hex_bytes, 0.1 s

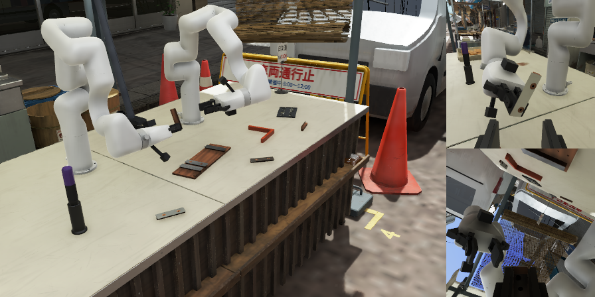R -210 591 1519, 68 5 73, -67 44 59, 12. L -80 535 1594, -90 9 -43, -44 0 90, 39. Camera 757, -1 41 91, 100 3 0

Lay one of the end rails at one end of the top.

7DF7E28FA91A7EA948FED800800800800800800910
